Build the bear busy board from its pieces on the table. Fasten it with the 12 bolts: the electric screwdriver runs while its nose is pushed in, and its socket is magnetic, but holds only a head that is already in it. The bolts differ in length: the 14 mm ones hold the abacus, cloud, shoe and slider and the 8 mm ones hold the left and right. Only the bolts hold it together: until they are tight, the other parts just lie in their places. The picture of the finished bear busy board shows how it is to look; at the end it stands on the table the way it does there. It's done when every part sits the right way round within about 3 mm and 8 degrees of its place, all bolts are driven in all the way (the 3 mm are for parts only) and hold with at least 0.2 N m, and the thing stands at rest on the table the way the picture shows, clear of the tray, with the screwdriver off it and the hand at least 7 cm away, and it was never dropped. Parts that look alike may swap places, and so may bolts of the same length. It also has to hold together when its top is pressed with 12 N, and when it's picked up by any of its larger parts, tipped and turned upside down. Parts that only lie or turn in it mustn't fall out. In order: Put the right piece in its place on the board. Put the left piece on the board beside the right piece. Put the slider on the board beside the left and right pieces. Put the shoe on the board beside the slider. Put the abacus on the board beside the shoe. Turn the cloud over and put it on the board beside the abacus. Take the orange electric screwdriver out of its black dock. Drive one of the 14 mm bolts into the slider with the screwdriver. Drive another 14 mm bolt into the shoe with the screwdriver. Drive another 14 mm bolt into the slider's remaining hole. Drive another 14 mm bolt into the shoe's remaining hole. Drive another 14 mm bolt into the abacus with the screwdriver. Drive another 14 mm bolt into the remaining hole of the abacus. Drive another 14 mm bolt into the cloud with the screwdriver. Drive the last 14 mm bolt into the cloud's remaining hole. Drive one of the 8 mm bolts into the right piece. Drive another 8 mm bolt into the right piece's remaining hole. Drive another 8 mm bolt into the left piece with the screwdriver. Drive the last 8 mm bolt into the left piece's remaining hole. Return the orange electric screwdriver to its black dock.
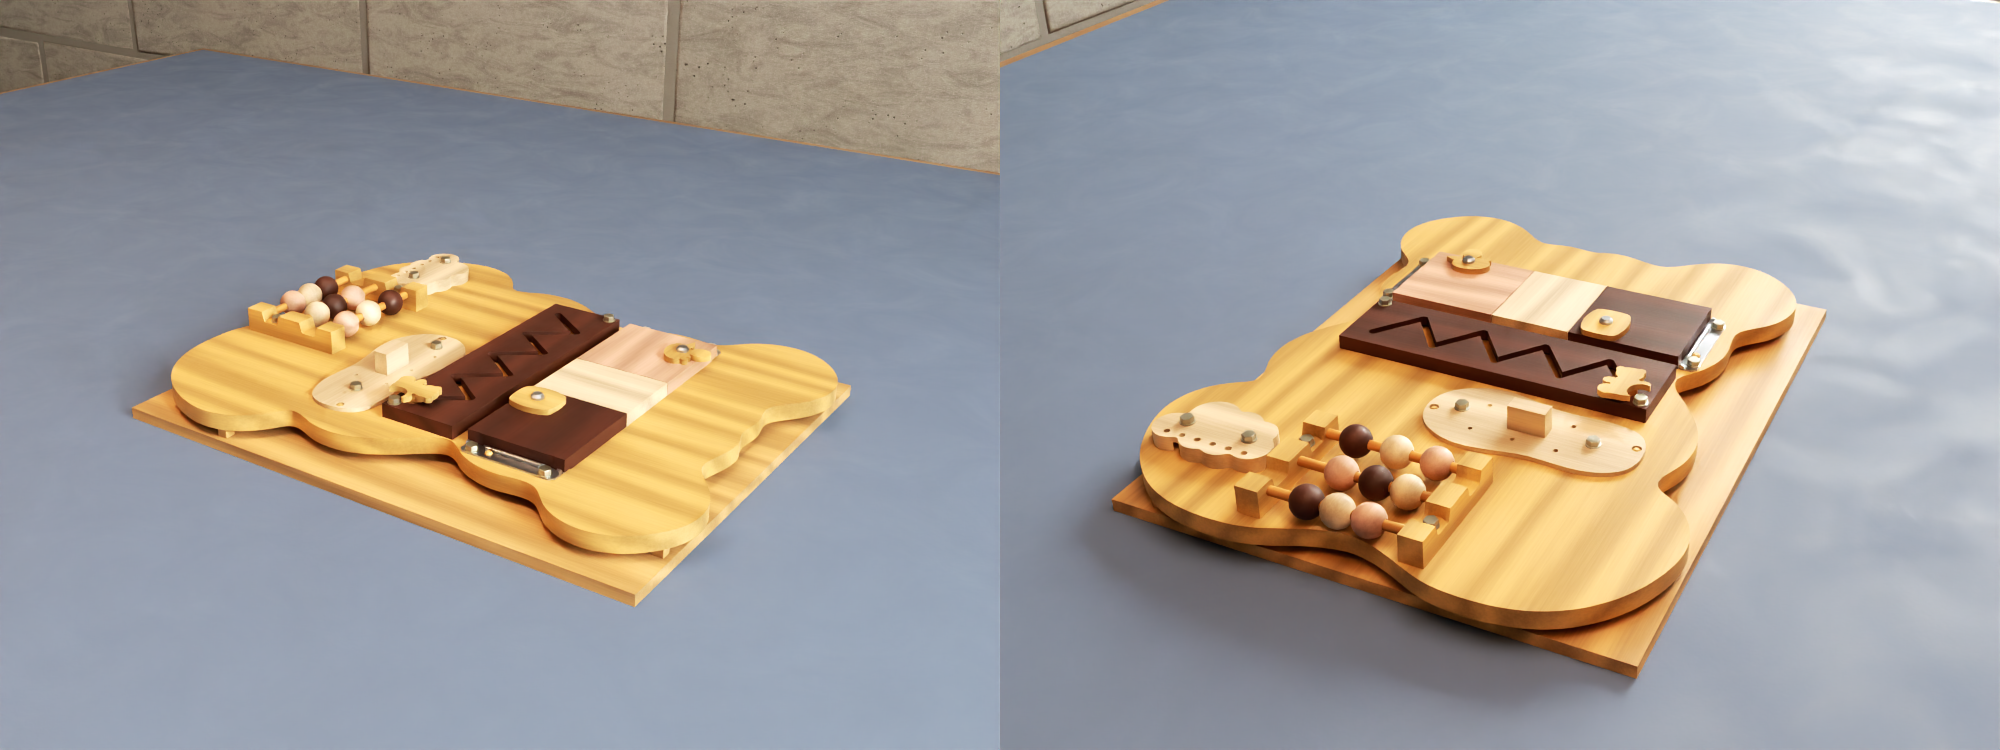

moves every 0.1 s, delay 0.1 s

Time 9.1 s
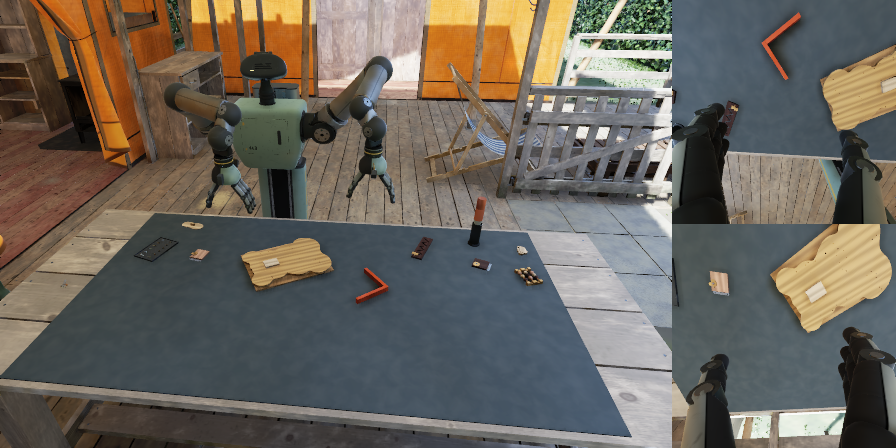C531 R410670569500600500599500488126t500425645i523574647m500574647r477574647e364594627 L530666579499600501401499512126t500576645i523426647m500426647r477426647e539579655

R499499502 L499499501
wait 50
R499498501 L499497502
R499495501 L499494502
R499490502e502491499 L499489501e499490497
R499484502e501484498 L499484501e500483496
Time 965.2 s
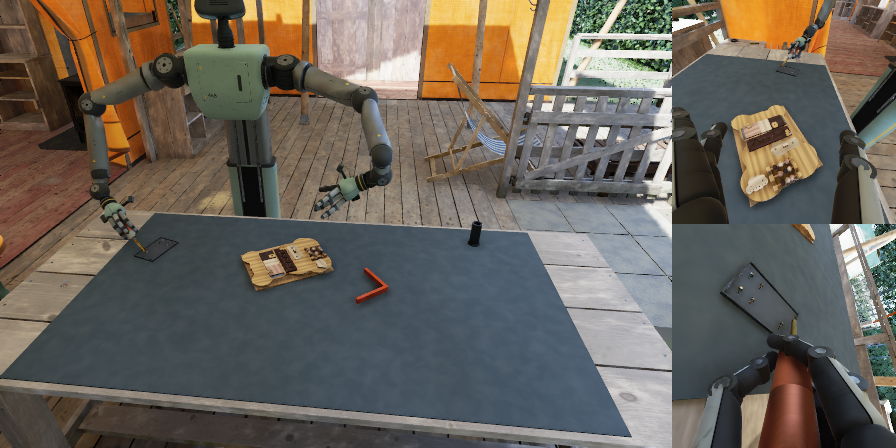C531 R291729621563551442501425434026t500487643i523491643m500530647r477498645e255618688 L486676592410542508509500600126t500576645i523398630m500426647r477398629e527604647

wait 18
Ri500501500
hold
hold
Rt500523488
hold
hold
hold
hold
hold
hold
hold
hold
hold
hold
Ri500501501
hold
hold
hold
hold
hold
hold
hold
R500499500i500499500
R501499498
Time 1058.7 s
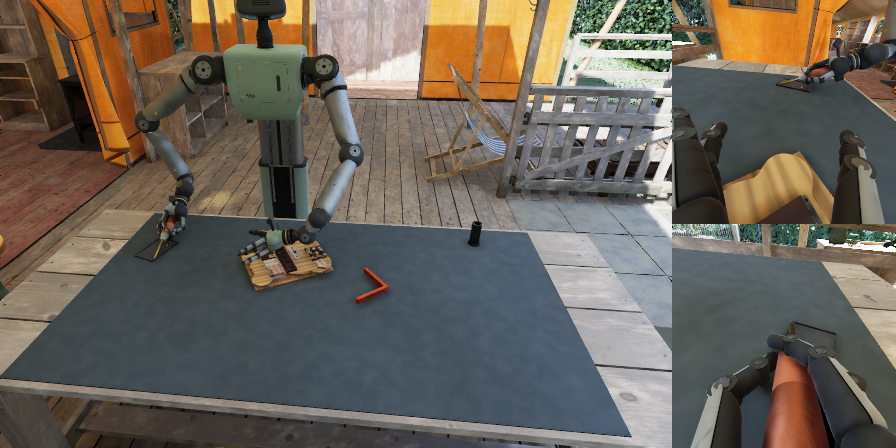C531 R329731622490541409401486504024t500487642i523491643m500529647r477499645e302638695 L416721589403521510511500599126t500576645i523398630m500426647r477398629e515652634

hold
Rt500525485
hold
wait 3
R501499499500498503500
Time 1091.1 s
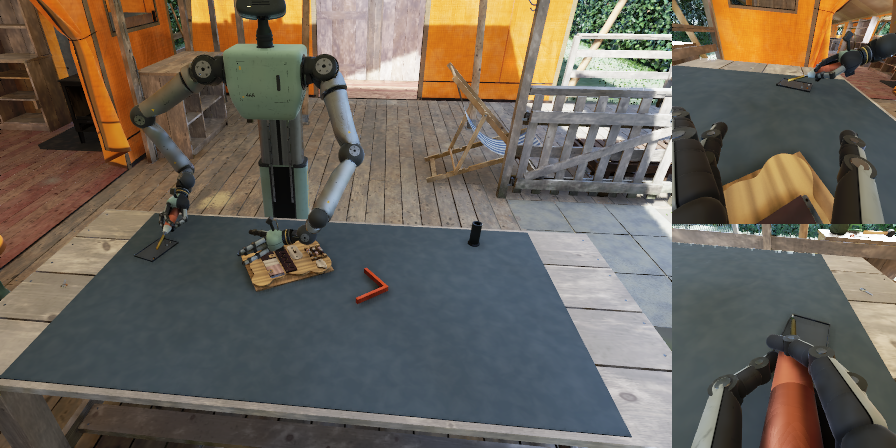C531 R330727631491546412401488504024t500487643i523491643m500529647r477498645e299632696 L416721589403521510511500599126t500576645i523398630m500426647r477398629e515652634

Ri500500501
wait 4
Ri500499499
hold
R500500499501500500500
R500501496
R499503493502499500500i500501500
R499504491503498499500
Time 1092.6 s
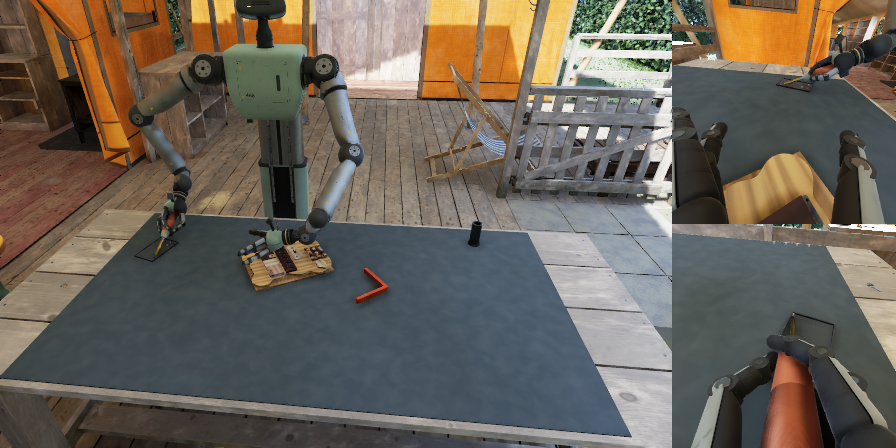C531 R328731626492550414401488502024t500487643i523491643m500529647r477498645e298631694 L416721589403521510511500599126t500576645i523398630m500426647r477398629e515652634

R502501498
R503501498
R503500497
R502498497
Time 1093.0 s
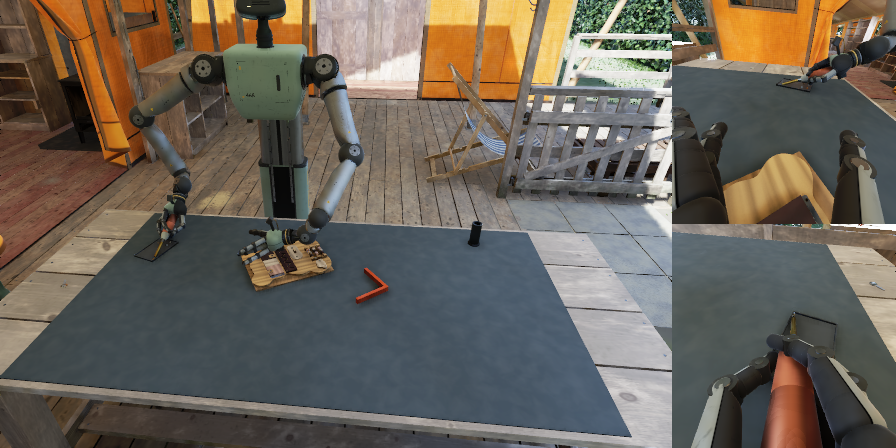C531 R329732625492550414401488502024t500488643i523491643m500529647r477498645e299632693 L416721589403521510511500599126t500576645i523398630m500426647r477398629e515652634

R501497498
R501498499
R501498499i500500499
R501498500
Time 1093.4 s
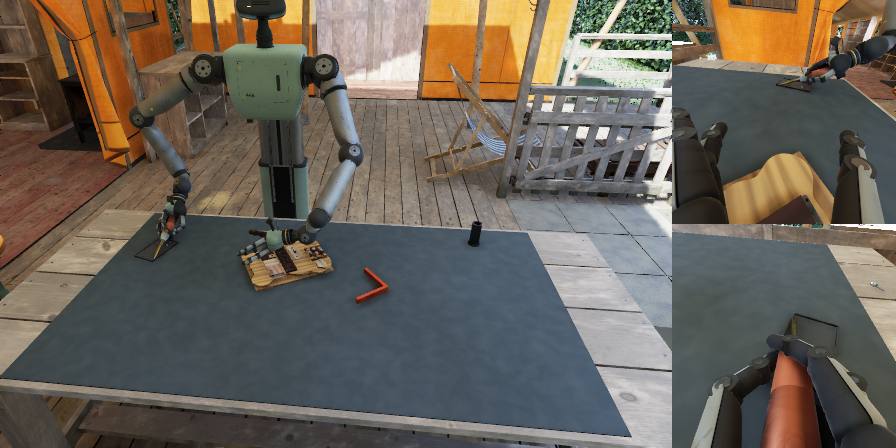C531 R329732623492550414401488502024t500488643i523491643m500529647r477498645e299632693 L416721589403521510511500599126t500576645i523398630m500426647r477398629e515652634

hold
Ri500501501
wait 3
Ri500499500
R501499500
R501499499
R501499499
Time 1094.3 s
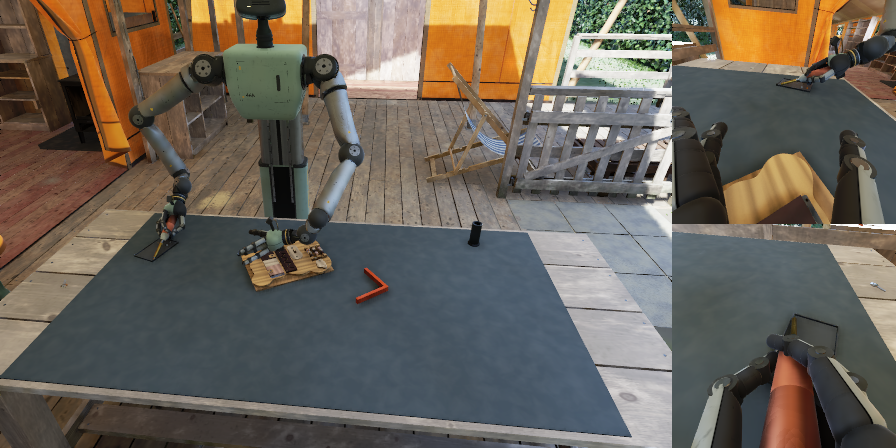C531 R329732623492550414401488502024t500488643i523491643m500529647r477498645e299632693 L416721589403521510511500599126t500576645i523398630m500426647r477398629e515652634

R501499499
hold
R501500499501498504500
R501500499502495510500
R501500500503492515500
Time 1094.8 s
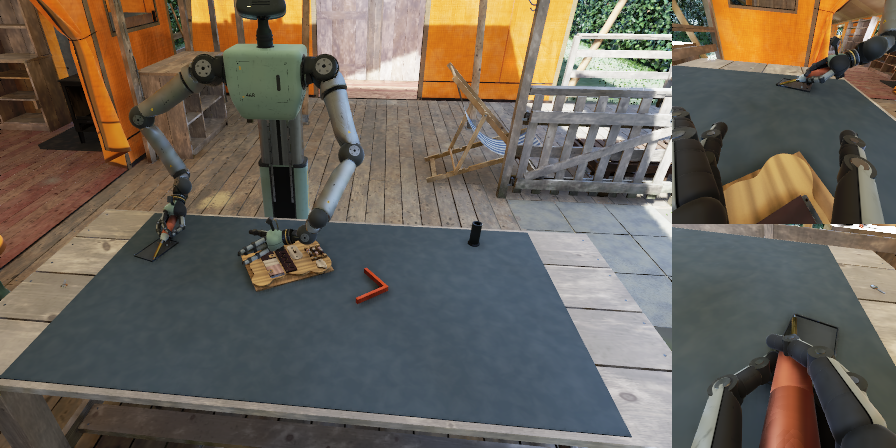C531 R328732623491550414402481499024t500488643i523491643m500529647r477498645e299632693 L416721589403521510511500599126t500576645i523398630m500426647r477398629e515652634

R500500500503491517500
R500500500503492517500
R501500500503492517500
R501500500503492517500
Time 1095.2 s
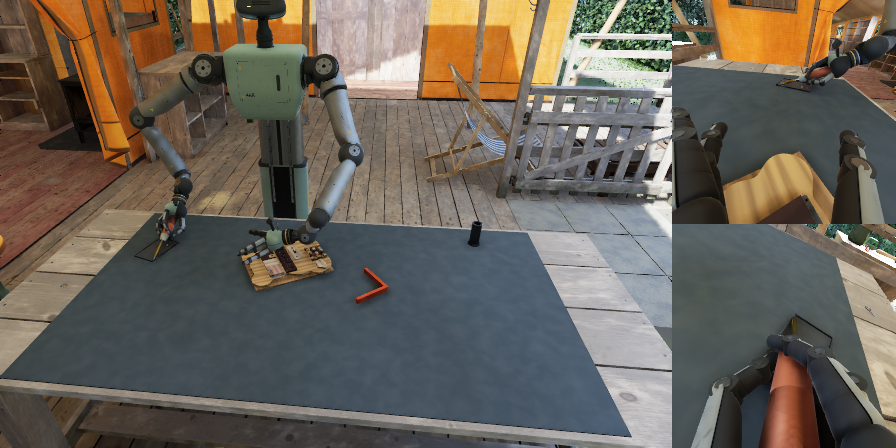C531 R328733623488552415411457486024t500487643i523491643m500529647r477498645e299632692 L416721589403521510511500599126t500576645i523398630m500426647r477398629e515652634

R500500499503492516500
R500500500503492516500
R501500501503492517500r500498499
R501500500503492517500
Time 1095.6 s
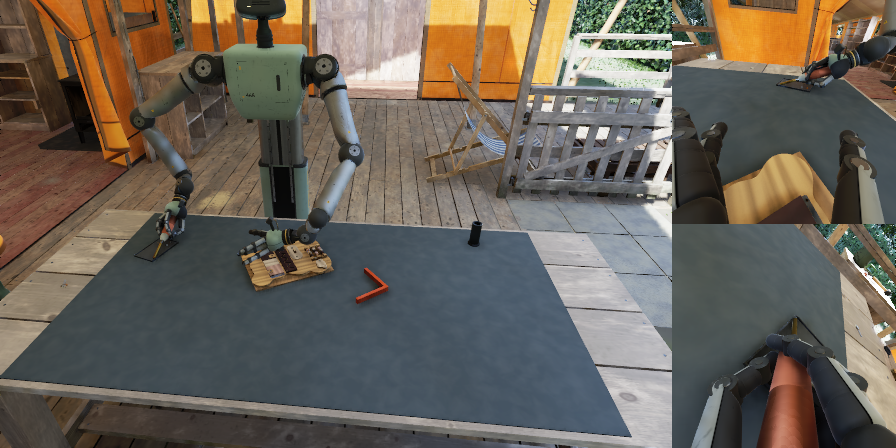C531 R328733623485552416426437475024t500487643i523490643m500529647r477498645e300634691 L416721589403521510511500599126t500576645i523398630m500426647r477398629e515652634

R500500500503492517500
R500500500503491517500
R500500500503491517500
R500499500503492517500
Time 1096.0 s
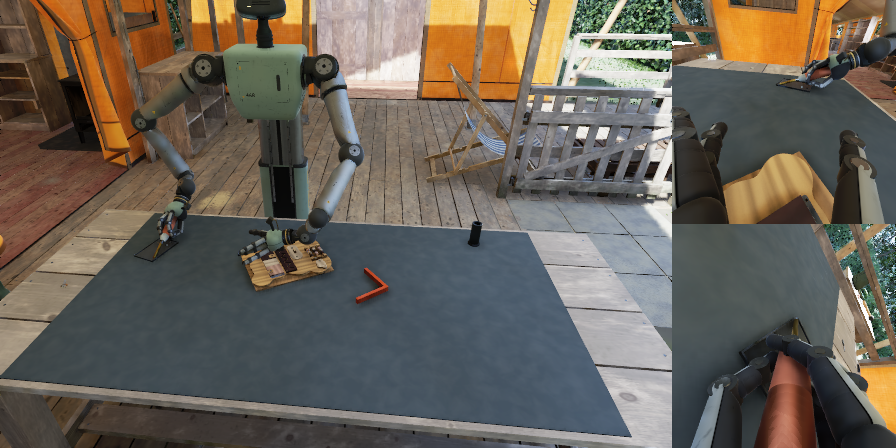C531 R327733623482551416448422464024t500487643i523490643m500529647r477498645e301635691 L416721589403521510511500599126t500576645i523398630m500426647r477398629e515652634

R500499500504492516500
hold
R501500500500502496500r500499500
R502500500498506487500i500500499
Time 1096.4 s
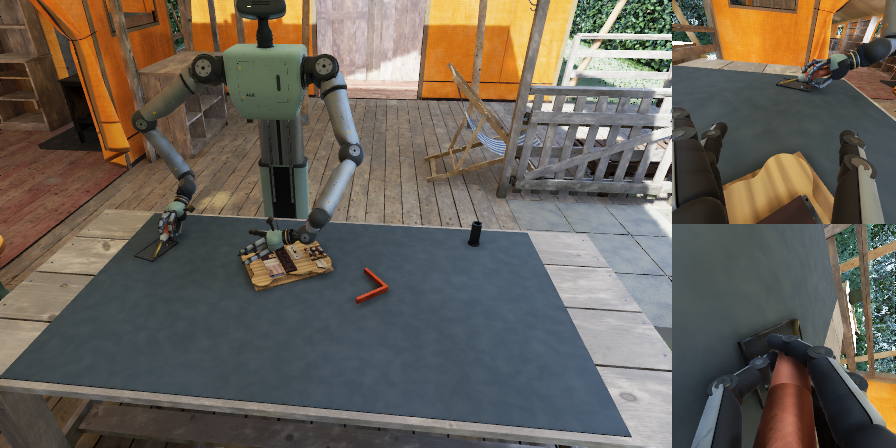C531 R327733623480550416458418461024t500487643i523490643m500529647r477498645e302636691 L416721589403521510511500599126t500576645i523398630m500426647r477398629e515652634

R503499499498507483500
R502498499498507483500
R502498499498507483500i500501501r500498499
R502499499498507483500
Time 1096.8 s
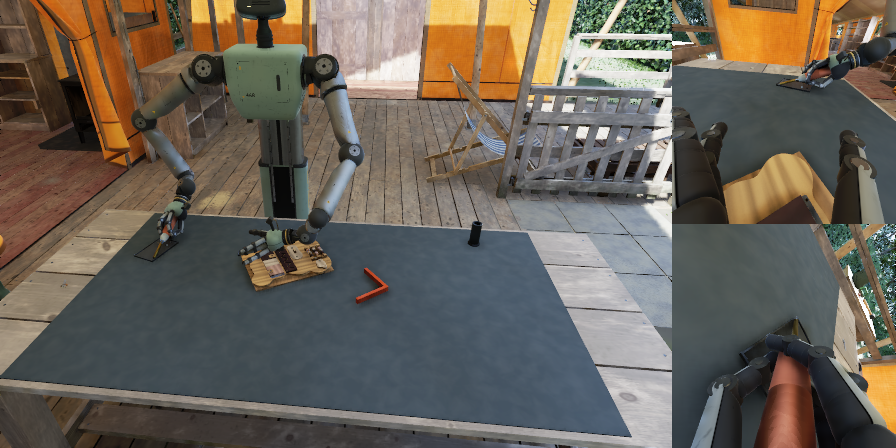C531 R328733623483551416435430470024t500487643i523490642m500529647r477498645e301634692 L416721589403521510511500599126t500576645i523398630m500426647r477398629e515652634

R501498499498507483500
R501498499498507482500
R502498499498508482500
R502498499498508483500
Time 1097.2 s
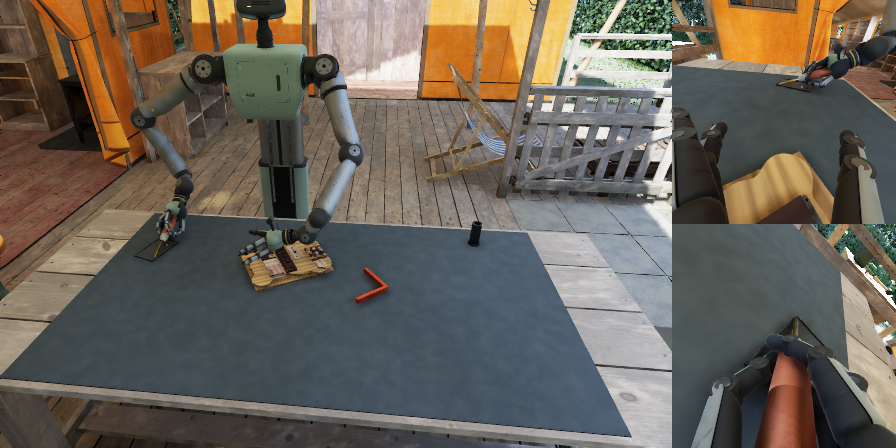C531 R328733623487552415417448481024t500487643i523490643m500529647r477498645e300633694 L416721589403521510511500599126t500576645i523398630m500426647r477398629e515652634

R501498499498507483500
R501498499498507483500
R501498499498507483500
R501498499498507483500
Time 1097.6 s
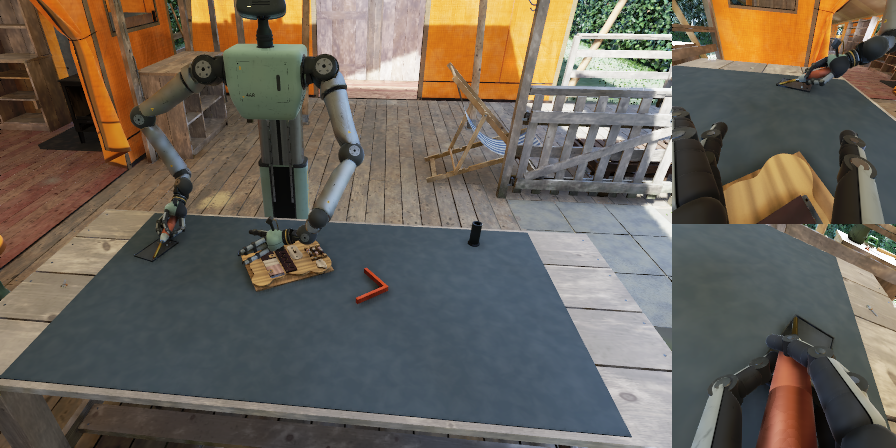C531 R328732623491551414405471493024t500487643i523490643m500529647r477498645e299632695 L416721589403521510511500599126t500576645i523398630m500426647r477398629e515652634

R501498499498508483500
R501498499498506487500
Rm500468488
R500499499500500498500
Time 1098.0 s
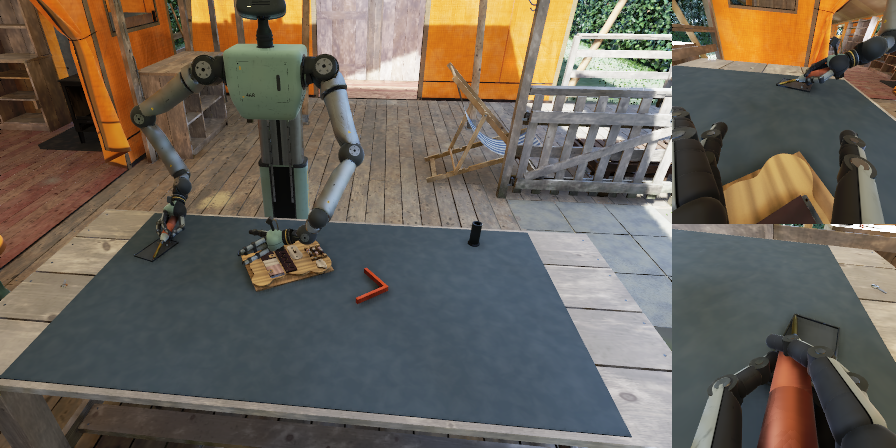C531 R329732622492550414401487502024t500487643i523490643m500529647r477498645e299632696 L416721589403521510511500599126t500576645i523398630m500426647r477398629e515652634

hold
hold
R501498499
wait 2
Re518516585
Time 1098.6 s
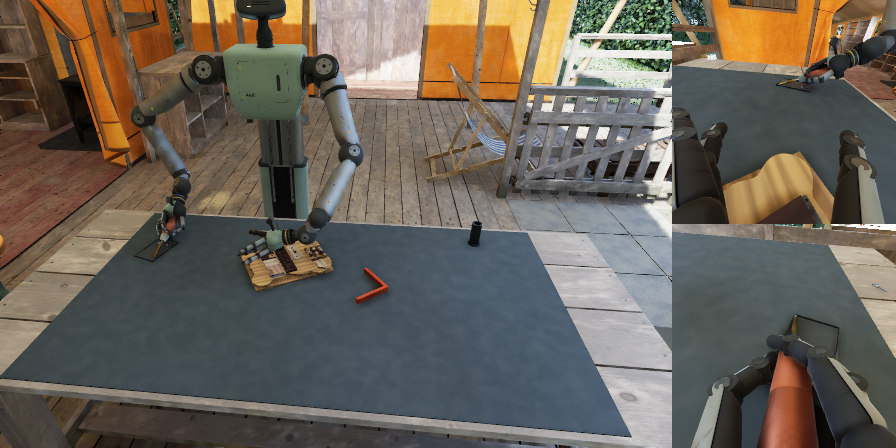C531 R329732622493550414401488501024t500487643i523490643m500529647r477498645e299632696 L416721589403521510511500599126t500576645i523398630m500426647r477398629e515652634

Ri500500499
R493496502
Ri500499499m500465489
hold
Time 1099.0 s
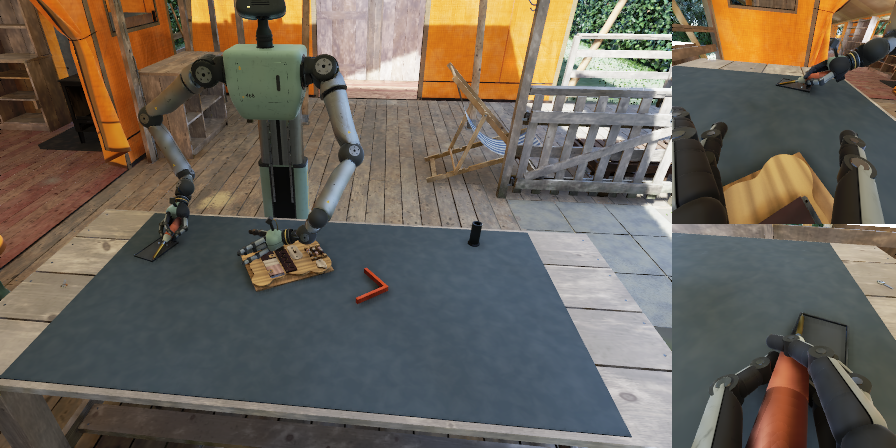C531 R331733622492550414401489503025t500488643i523490642m500531646r477498645e304637717 L416721590403521510511500599126t500576645i523398630m500426647r477398629e515652634

Ri500501501r500497499
Ri500500501r500496498
R500498500500500500500
R500496502i500499500r500495498
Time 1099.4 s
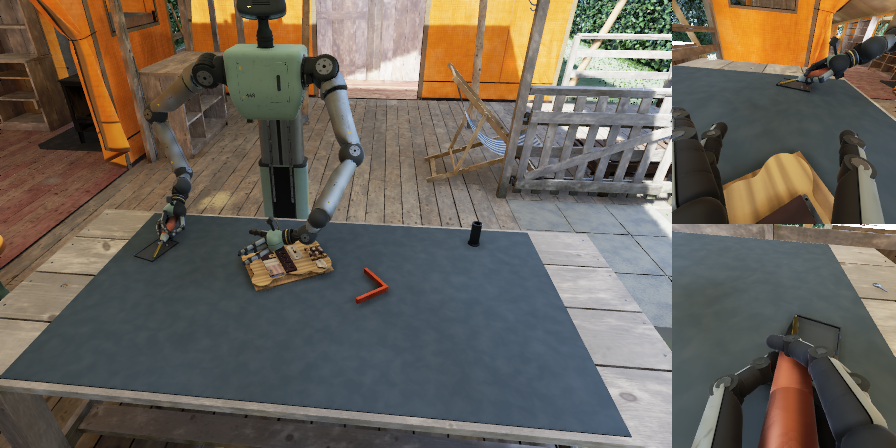C531 R329732622493550414401488501024t500488643i523491643m500530647r477499645e304636718 L416721589403521510511500599126t500576645i523398630m500426647r477398629e515652634

R500494503i500499499r500496498
R501492505i500498499
R501488506501500501500
R500483506502499503500i500499499
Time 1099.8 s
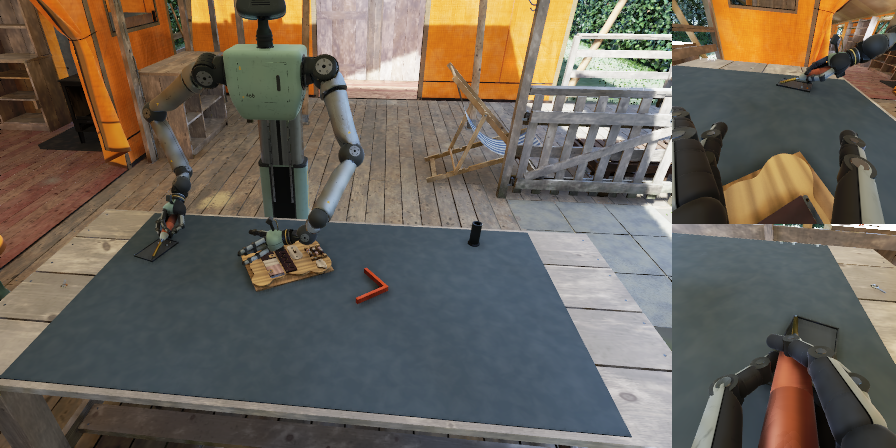C531 R329730623493550414401488501024t500488643i523491643m500530647r477499645e302633719 L416721589403521510511500599126t500576645i523398630m500426647r477398629e515652634

R499480501505495510500
R497480493510489518500
R496481487514483525500
R496483485517479528500
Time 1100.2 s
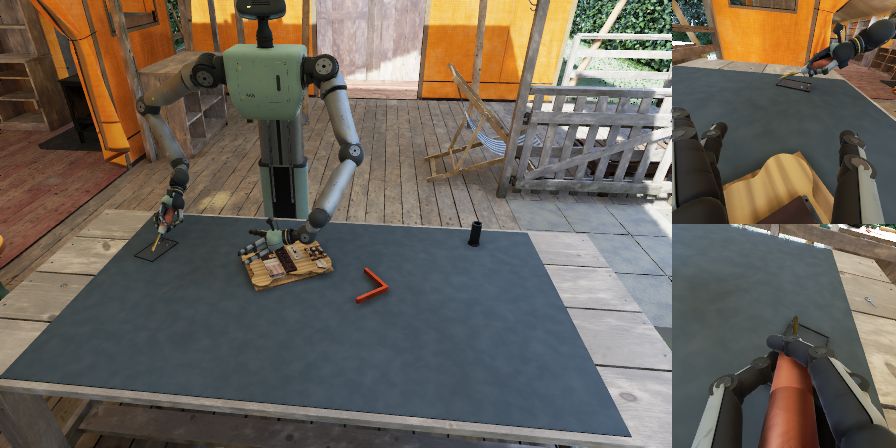C531 R327722622492558419406470488024t500488643i523491642m500530647r477499645e295622714 L416721589403521510511500599126t500576645i523398630m500426647r477398629e515652634

R496483484519476529500
R497482483520473529500
R496481483520471527500
R495482484519471524500
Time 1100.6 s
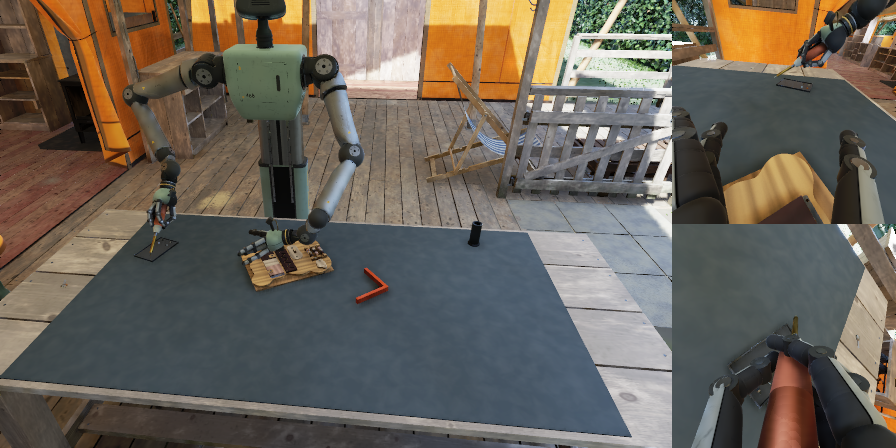C531 R325716615490576435439444444024t500488643i523491642m500530647r477499645e290611705 L416721589403521510511500599126t500576645i523398630m500426647r477398629e515652634

R494482484519471522500
R494482484519470519500
R494482484520468517500
R494481483522466516500e509521464
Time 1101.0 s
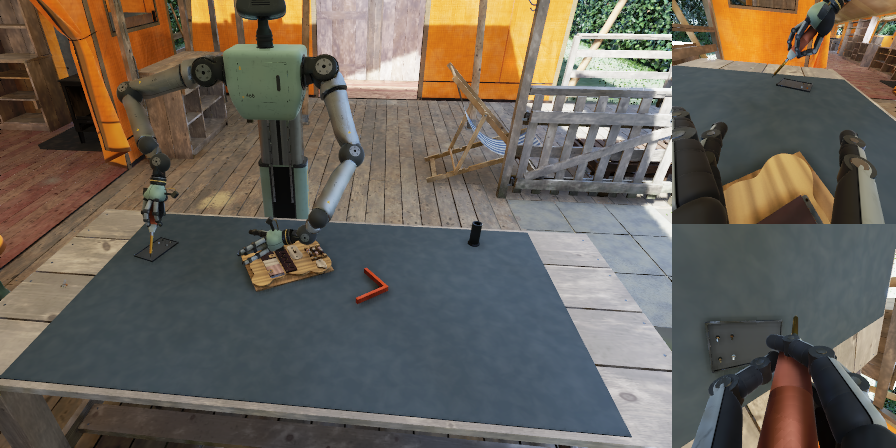C531 R322709608489588454491453412024t500488643i523491642m500530647r477498645e290612697 L416721589403521510511500599126t500576645i523398630m500426647r477398629e515652634

R494481482522464515500
R496482482522462512500
R498485485520466508500e515512451
R499486487516473505500e512499457
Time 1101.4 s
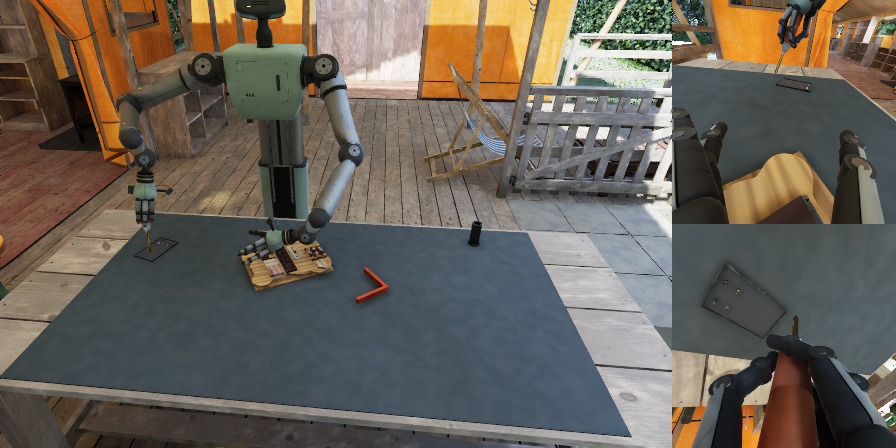C531 R319702600489597478549487414024t500488643i523491642m500530647r477498645e295619678 L416721589403521510511500599126t500576645i523398630m500426647r477398629e515652635

R499488489513478504500e509487461
R500490491511480503500i500500501e507478464
R499493493510483502500e506478469
R499494495507488501500e505484477
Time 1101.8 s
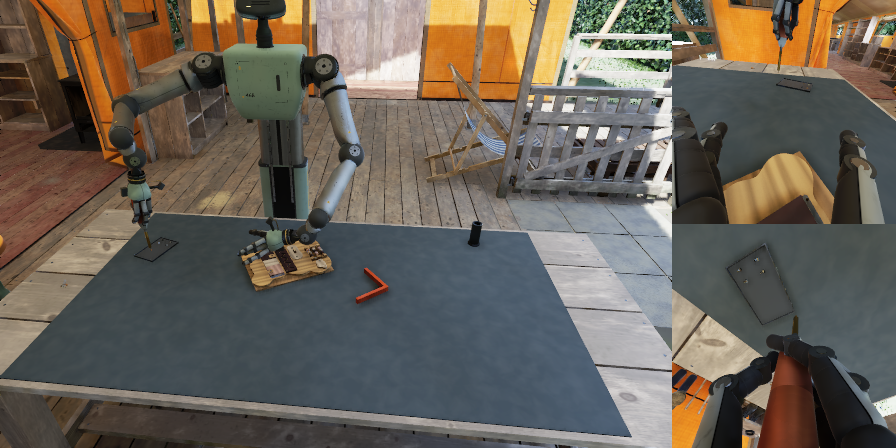C531 R317698596488599494575505435025t500489642i523491643m500531647r477498645e298611664 L416721589403521510511500599126t500576645i523398630m500426647r477398629e515652635

Rt500522487i500499499
Ri500498499
hold
Ri500499499
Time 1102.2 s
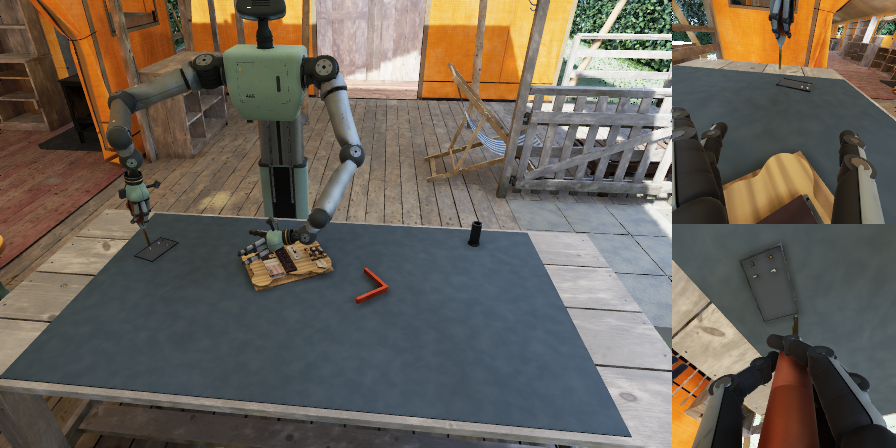C531 R317697595488599497580508441025t500489642i523491643m500531647r477498645e298609662 L416721589403521510511500599126t500576645i523398630m500426647r477398629e516652635

R501498500500500500500
hold
hold
hold
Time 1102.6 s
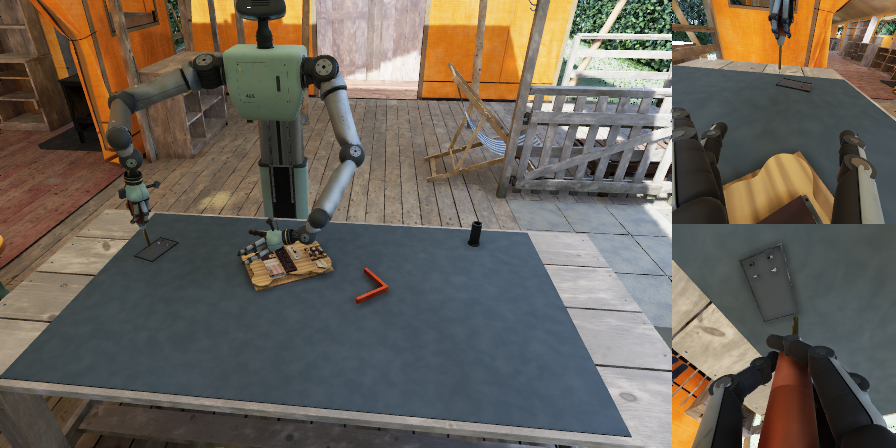C531 R317697595488599498580508441024t500489642i523491642m500531647r477498645e298609661 L416721589403521510511500599126t500576645i523398630m500426647r477398629e516652635

hold
hold
hold
hold
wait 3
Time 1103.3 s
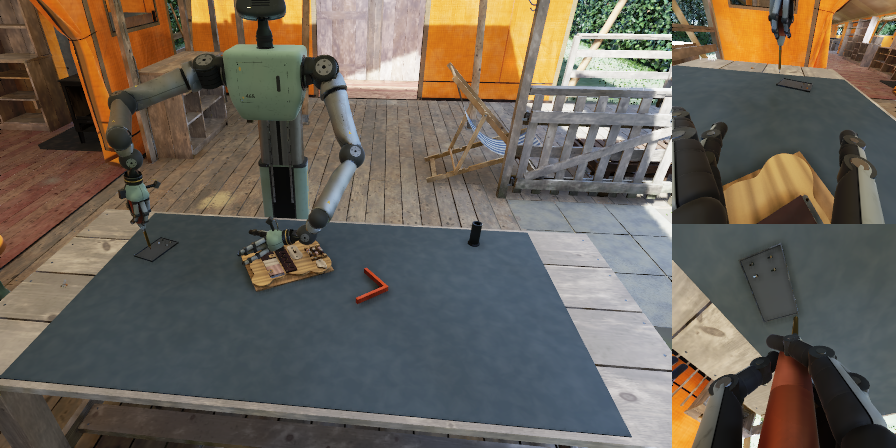C531 R317697595488599498580508441024t500489642i523491642m500531647r477498645e298609661 L416721589403521510511500599126t500576645i523398630m500426647r477398629e516652635

hold
hold
hold
hold
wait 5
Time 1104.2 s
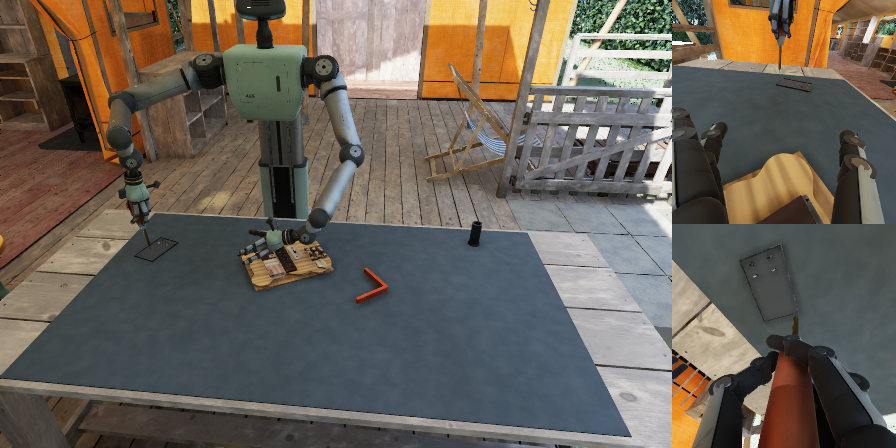C531 R317697595488599498580508441024t500489642i523491642m500531647r477498645e298609661 L416721589403521510511500599126t500576645i523398630m500426647r477398629e516652635

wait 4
Rr500496498
hold
hold
Rt500523486
hold
hold
hold
Rm500466489
hold
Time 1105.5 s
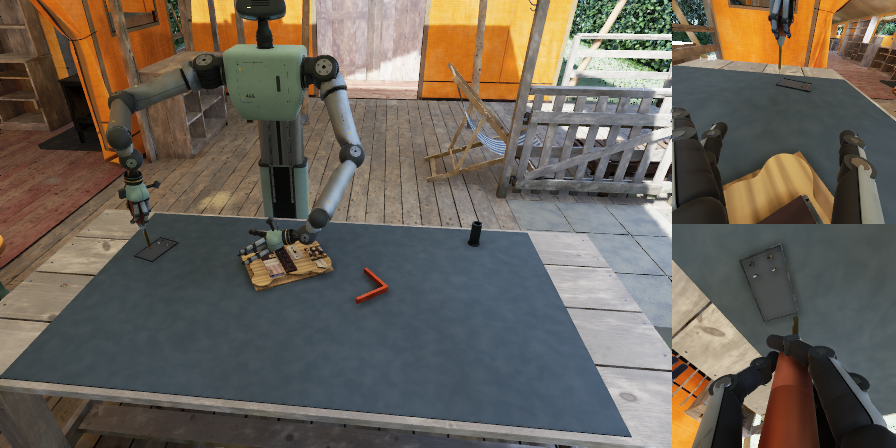C531 R317697595488599498580508441024t500489642i523491642m500531647r477498645e298609661 L416721589403521510511500599126t500576645i523398630m500426647r477398629e516652635

hold
Ri500499500m500466488
hold
hold
hold
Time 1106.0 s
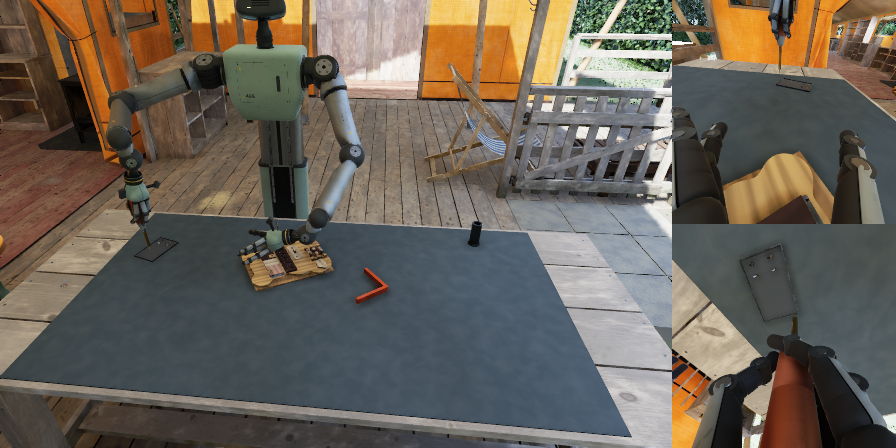C531 R317697595488599498580508441024t500489642i523491643m500531647r477499646e298609661 L416721589403521510511500599126t500576645i523398630m500426647r477398629e516652635

Rr500496499
Rt500522487
hold
Rr500495498
hold
B500503500
Ri500498499 B500508500
B500515499
B500523499
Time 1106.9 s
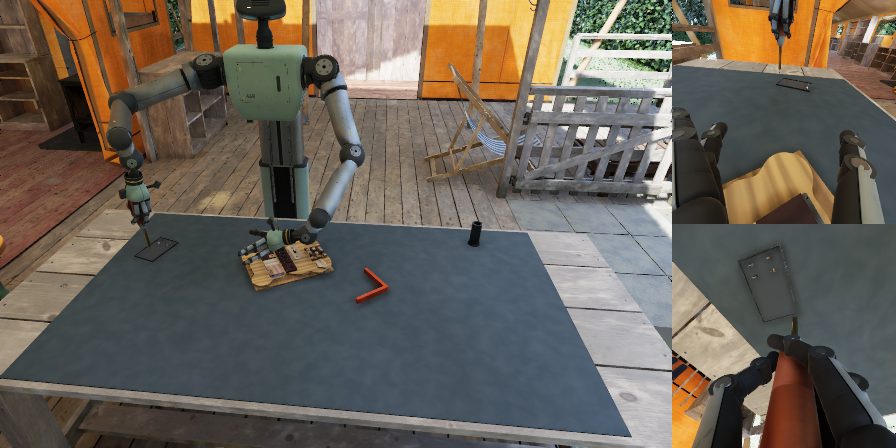C531 R318697595488599498580508441024t500489642i523491643m500531647r477499645e302609661 L418721589403521510511500599126t500576645i523398630m500426647r477398629e519652634

B500530500
B500537500
B500543499
B500548499
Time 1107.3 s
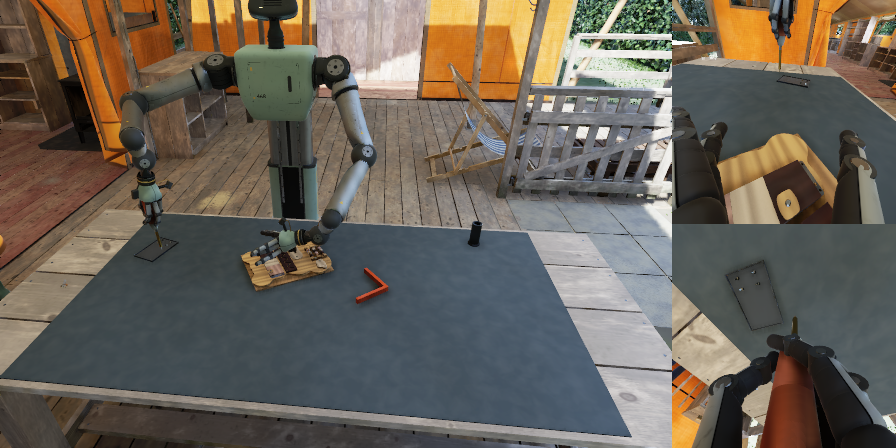C531 R333697593488599498580508440024t500489642i523491643m500531647r477499645e317609659 L432721588403521511511500599126t500576645i523398630m500426647r477398629e535652633

B500553499
B500557499
B500561498
Rr500495497 B500565499
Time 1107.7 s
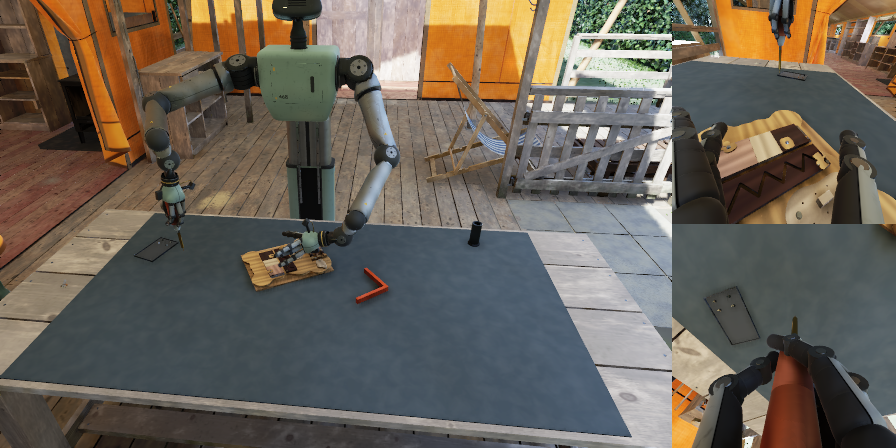C531 R356697591488599498580508440024t500489642i523491643m500531647r477499645e342609658 L455721585403521511511500599126t500576645i523398630m500426647r477398629e559652630

B499568499
B499569499
R502497502r500496498 B500570498
B500570498
